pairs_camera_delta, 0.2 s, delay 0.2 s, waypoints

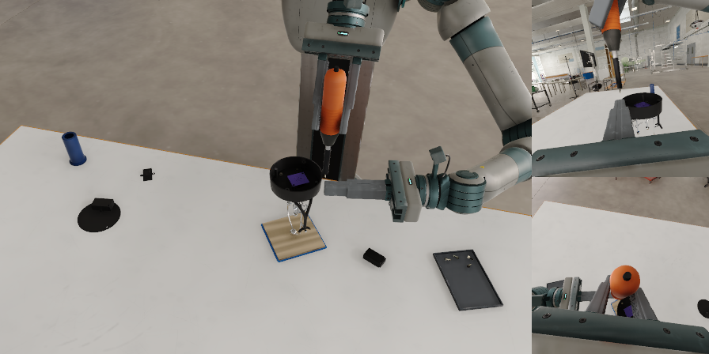R 111 -90 804, -13 98 16, -97 -16 19, 36. L 128 23 919, -100 -3 9, 8 -68 73, 0. Base. Camera 1626, -1 -73 -68

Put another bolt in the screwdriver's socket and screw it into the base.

R: position x=-40 y=-33 z=+65 rotation rx=+0.1 ry=-0.2 rz=+0.2 grip=-10 | L: position x=-20 y=-16 z=+20 rotation rx=-0.2 ry=+0.1 rz=+0.0 grip=+1 | base forward=+0 left=+0 turn_left=+0.0
